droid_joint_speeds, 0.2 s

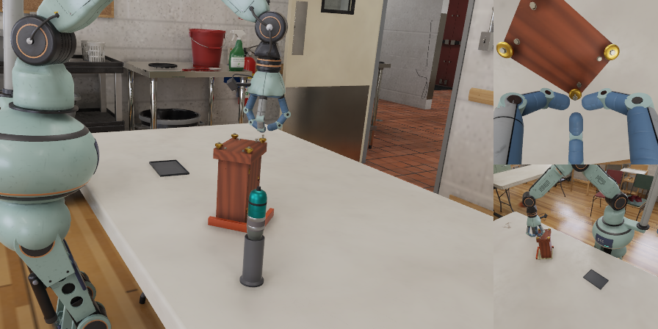R joints 37 38 88 3 51 -86, 447 -339 226, 0 1 -100, 69 73 1, 18, tips 0 -17 132, 15 9 132, -15 9 132. Torso joints 321. Base. Camera -193 -1315 494, 50 82 -29, 86 -51 6

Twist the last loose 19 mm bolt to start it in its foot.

[0.00, 0.09, 0.04, 0.01, -0.12, -0.02, 0.87, 0.000, 0.000, 0.000, 0.000, 0.000, 0.000, 0.000, 0.000, 0.000, 0.000, 0.000, 0.000, 0.00]
